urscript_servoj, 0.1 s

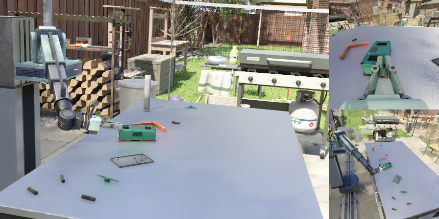R joints 55 65 119 119 84 -83 68, 603 -405 74, 86 50 -15, 50 -87 -4, 6. Torso joints 675. Base. Camera 1145 -2028 555, -20 95 -23, 98 21 5
servoj([0.9632, 1.1306, 0.119, 0.119, 1.4632, -1.4467, 1.1831])
rq_move(239)
set_torso([0.675])
set_base([0.000, 0.000, 0.0000])

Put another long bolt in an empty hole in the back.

rq_move(199)
